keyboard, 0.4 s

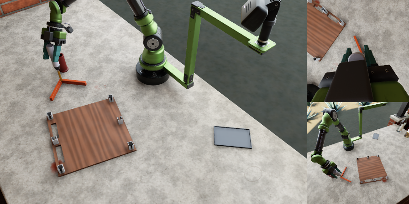R -454 799 997, -22 82 -53, -93 0 38, 39. Camera 970, 0 74 68, 100 0 0

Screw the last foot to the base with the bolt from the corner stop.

> d1 x10
